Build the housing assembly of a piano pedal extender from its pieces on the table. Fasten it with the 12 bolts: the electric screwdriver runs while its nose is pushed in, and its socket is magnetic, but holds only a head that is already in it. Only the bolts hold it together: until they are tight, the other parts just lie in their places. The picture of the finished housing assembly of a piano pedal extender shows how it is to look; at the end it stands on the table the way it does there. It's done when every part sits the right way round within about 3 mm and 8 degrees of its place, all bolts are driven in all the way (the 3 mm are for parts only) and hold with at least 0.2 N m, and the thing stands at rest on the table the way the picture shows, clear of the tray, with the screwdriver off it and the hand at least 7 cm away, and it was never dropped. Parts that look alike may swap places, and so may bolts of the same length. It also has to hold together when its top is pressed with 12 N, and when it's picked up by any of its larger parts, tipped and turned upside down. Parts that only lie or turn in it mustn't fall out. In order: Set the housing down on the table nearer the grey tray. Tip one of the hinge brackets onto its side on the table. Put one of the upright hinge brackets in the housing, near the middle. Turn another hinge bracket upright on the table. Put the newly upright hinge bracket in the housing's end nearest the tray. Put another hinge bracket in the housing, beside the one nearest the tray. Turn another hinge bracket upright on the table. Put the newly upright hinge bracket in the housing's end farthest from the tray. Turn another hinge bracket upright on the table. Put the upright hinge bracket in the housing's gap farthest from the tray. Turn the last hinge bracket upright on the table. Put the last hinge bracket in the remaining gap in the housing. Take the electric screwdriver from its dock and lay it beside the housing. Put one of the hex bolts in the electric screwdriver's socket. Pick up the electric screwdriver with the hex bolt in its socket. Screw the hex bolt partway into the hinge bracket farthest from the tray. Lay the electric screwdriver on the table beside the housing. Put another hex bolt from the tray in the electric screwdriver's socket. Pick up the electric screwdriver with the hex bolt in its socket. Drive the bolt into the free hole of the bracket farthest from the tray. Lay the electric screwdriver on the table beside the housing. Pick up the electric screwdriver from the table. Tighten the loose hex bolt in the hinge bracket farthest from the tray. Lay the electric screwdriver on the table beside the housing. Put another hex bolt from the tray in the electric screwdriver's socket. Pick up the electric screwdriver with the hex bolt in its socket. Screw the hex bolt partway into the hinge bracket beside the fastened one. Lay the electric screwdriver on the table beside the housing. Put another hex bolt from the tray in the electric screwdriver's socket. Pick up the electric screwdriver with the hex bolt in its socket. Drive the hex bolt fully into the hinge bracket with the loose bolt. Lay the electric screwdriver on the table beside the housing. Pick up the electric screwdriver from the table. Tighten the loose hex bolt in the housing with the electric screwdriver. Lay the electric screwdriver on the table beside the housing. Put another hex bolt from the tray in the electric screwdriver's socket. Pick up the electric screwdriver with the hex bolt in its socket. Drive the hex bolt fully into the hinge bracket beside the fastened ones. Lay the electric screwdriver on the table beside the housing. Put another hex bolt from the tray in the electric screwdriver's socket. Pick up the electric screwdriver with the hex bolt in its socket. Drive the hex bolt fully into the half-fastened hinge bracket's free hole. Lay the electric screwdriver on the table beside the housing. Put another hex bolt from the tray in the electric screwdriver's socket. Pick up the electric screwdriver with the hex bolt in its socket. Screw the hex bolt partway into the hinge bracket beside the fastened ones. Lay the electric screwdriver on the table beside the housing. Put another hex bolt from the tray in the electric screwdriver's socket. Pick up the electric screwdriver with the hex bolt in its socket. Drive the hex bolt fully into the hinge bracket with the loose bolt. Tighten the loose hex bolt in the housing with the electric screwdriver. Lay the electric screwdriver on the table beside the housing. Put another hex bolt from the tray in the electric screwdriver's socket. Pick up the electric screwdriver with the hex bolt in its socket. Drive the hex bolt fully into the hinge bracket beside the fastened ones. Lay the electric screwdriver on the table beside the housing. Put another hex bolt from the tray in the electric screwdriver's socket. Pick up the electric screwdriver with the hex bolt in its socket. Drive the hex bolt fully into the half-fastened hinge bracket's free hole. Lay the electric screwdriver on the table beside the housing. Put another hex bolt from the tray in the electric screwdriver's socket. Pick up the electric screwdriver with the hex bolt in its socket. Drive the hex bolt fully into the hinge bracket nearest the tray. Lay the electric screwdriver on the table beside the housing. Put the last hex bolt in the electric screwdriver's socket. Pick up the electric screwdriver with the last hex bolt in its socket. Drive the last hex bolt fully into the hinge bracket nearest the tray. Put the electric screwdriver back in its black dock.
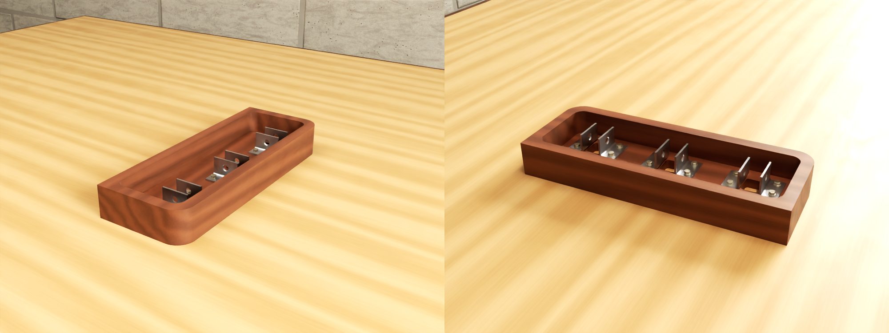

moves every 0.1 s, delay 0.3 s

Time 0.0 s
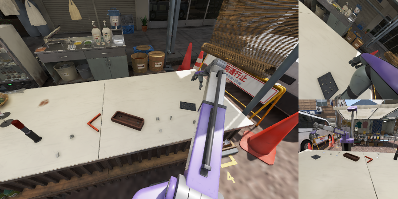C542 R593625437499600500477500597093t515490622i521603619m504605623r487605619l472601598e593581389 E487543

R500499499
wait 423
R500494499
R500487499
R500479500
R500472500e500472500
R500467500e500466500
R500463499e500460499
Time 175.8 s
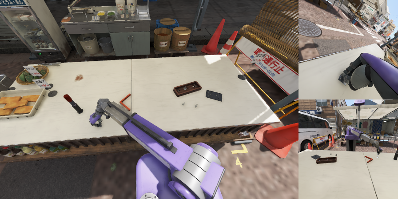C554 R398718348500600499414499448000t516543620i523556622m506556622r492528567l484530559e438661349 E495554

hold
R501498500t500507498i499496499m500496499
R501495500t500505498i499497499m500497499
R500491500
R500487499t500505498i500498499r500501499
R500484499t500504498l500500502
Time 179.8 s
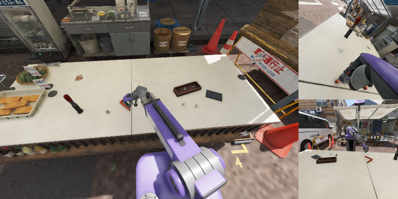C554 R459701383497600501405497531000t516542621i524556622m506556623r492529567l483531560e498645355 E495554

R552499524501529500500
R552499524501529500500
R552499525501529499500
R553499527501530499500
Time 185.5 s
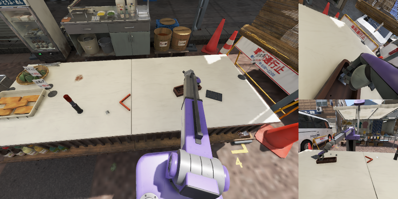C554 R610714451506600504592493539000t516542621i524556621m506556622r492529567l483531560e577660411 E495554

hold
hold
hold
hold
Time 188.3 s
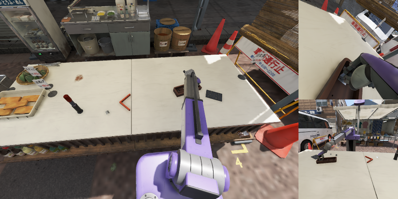C554 R610716451502600502594498535000t516542621i524556622m506556623r492529567l483531560e578660413 E495554

Rt500499500i500501500m500501500
hold
hold
Rt500496500i500503500m500502500r500500504l500500504
Ri500504501r500501507l500500506
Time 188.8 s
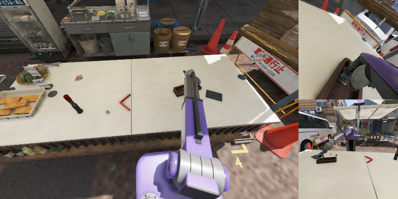C554 R610716451502600502594498535002t515540621i524557622m506557622r492529567l483531560e578660413 E495554

Rt500496500m500502500r500501508l499501507
Ri500501500l500501506
Ri500499500r500501503
Ri500498500
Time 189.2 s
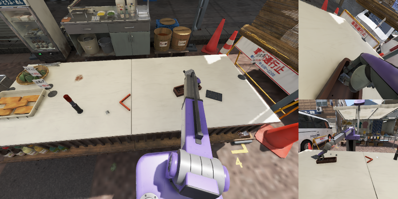C554 R610716451502600502594498535008t515537621i524561622m506559622r492530572l483531564e578660413 E495554

hold
hold
hold
hold
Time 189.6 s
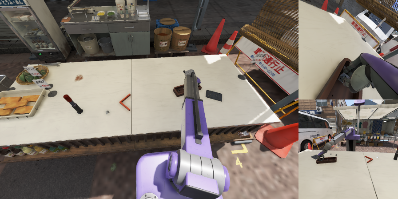C554 R610716451502600502594498535009t515536621i524560622m506560622r492531576l482532569e578660413 E495554

hold
R500498499
R500496499
R500492499r500500501
R500488499t500498500i500501500m500501500l500500501
R500484497t500497501i500502501m500502501
R501480493l500501501
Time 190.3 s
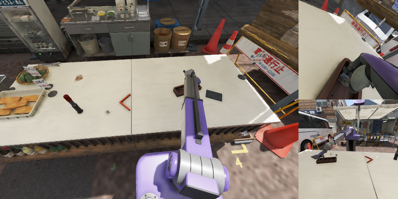C554 R610715451502600502594498535009t515536621i524560622m506560622r492531576l482532569e578659413 E495554

R502480486r500500501
R502483479m500501500
R501490481l500500501
hold
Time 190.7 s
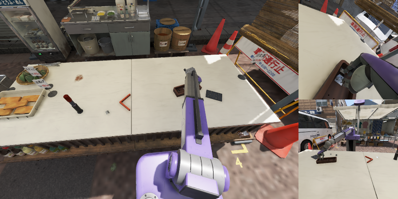C554 R610709450502600502594498535013t515533622i524561623m506561623r492531577l482532570e578655412 E495554

hold
hold
hold
hold
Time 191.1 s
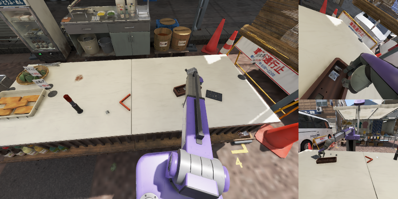C554 R611706444502600502594498535014t515533622i524561623m506562623r492531578l482532571e578651406 E495554

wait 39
Rt500499500i500503500
Rt500490502i499513501m499493495
Rt500475503i499528500m499483486
Rt500464501i493535497m499479477
Rt501470499i494530495m500482470
Rt500478497i494517496m500489477
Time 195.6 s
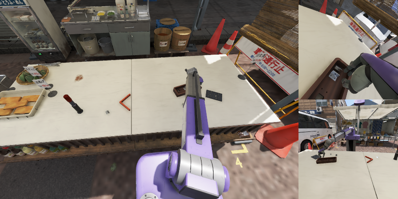C554 R611706444502600502594498535017t515531623i524565623m506561622r492531578l482532571e578651406 E495554

Ri497507497m501496490
Ri498502499m501499495
hold
hold
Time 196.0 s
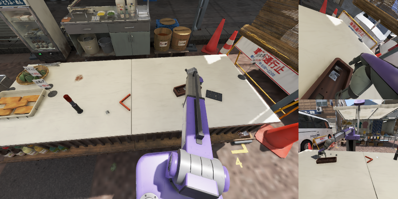C554 R611706444502600502594498535060t515495624i518602619m505538592r492531578l482532571e578651406 E495554

hold
hold
R496497497500499500500t500504500i500497501
R487492494500498500500t500507500i499494502
R474488491500496500500t500510500i499491503
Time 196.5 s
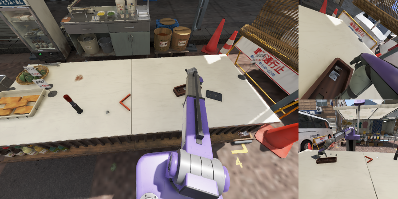C554 R611706444502600502594498535066t515489622i516603618m506537587r492531578l482532571e578651406 E495554

R463488488500494500500t500510499i500491502
R454490484500491500500t500510500i500491502
R449493480500490501500t500510500i500491502
R446494479500489501500t500511500i500493501
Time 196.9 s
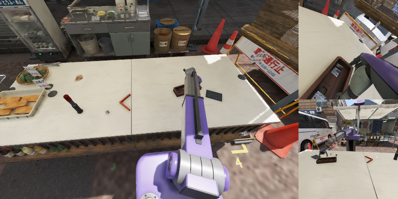C554 R604703442502600502592498539054t515498622i515597621m506537587r492531578l482532571e575649404 E495554

R445494480499488501500t500509500i500492501
R444495482499487501500t500507500i500491501
R442497483499485501500t500505500i500491500
R442499483499485502500t500504500i500495500
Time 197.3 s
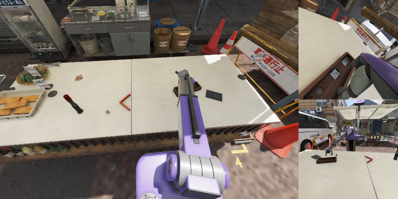C554 R585701436501600502586498550037t515510622i515586623m506537587r492531578l482532571e560646394 E495554

R442500481499484502500t500505500i500499500
R444500481499484502500t500499500i499498500
R443498480499483501500t500502499i500490499m500499499r500500499l500500499
R444497480499483501500t501514496i502478496m500498496r500499497l501499497
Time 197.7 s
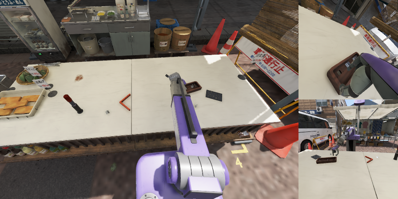C554 R563700429500600501575499566025t515517622i515577623m506537587r492531578l482532571e545645384 E495554

R446497479499483501500t503530490i505467491r500499496l501499496
R446499479499482502500t502523493i503479494m500498496r500499496
R446500479499482502500t499490503i497518503m500501503r500501502l499501502
R444501480498482502500i497526506l499501503
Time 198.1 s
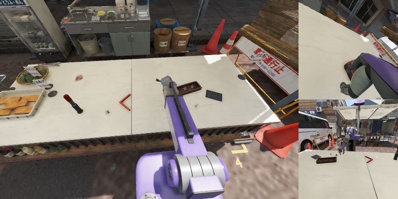C554 R542699422499600500559500580010t515525620i516563621m506535585r492530577l483532569e531644374 E495554

R444501481498482501500i497522504
R443500482499481501500l500500502
R444500482499481501500
R444500482499481501500
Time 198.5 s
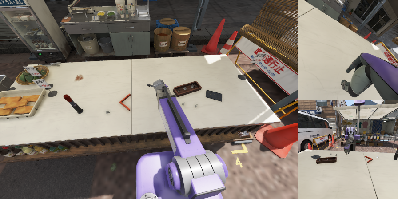C554 R521700415499600498539502592014t515524621i516571623m506536586r492531577l482532570e520643365 E495554

R445501482498481501500
R445501481498482501500
R444502480498482501500
R443503480499482501500
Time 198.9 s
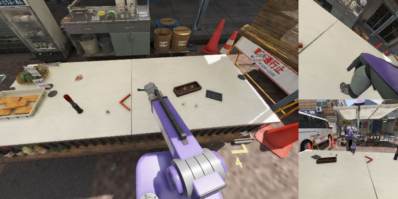C554 R499700408499600497516503599020t515520622i515575623m506536587r492531578l482532571e508643359 E495554

R444504483499482501500
R444505484499483501500
R444506484498484501500
R445506482498485501500
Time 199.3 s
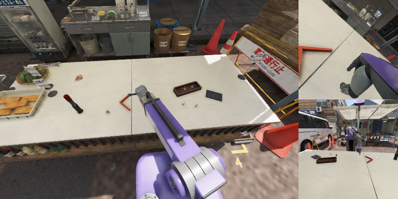C554 R478701401500600495492505600020t515520622i515575623m506536587r492531578l482532571e496643354 E495554

R444505481498485501500
R444505481499486501500
R443506481499486500500
R443507481499487500500
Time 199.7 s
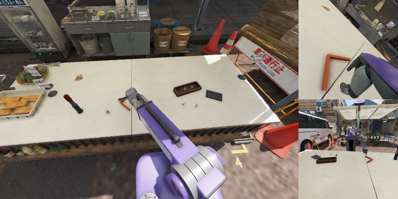C554 R457703395502600493472507596020t515520622i515575623m506536587r492531578l482532571e482645352 E495554

R444508482499488500500
R448508483499490501500
R454509485499491501500
R464510488499493501500
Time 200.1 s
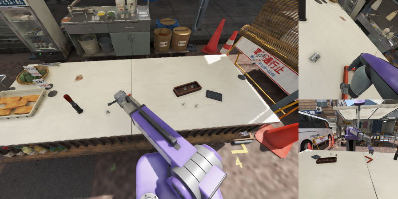C554 R435706388504600493456508589020t515520622i515575623m506536587r492531578l482532571e467647349 E495554

R476513493
R487512496500498501500
R495507498
R499502499
